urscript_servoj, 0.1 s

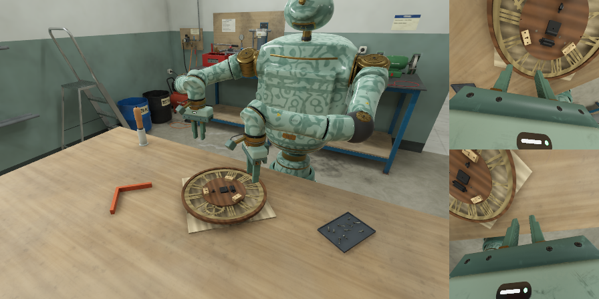R joints 64 59 -52 120 126 -131 -85, 427 -289 172, 0 0 -100, 11 -99 0, 22. L joints 79 5 -75 79 109 -121 -115, 499 -20 122, 0 0 -100, -73 -69 0, 47. Torso joints 287. Base. Camera 1102 233 578, -75 -45 -49, -51 86 -1
servoj([1.1200, 1.0318, -0.9099, 2.0981, 2.1912, -2.2857, -1.4863]) # right
rq_move(203) # right
servoj([1.3701, 0.0890, -1.3102, 1.3866, 1.8937, -2.1138, -2.0110]) # left
rq_move(147) # left
set_torso([0.287])
set_base([0.000, 0.000, 0.0000])

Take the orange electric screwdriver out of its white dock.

servoj([1.1188, 1.0392, -0.9076, 2.0991, 2.1925, -2.2823, -1.4845]) # right
rq_move(115) # right
set_base([0.000, 0.000, -0.0001])
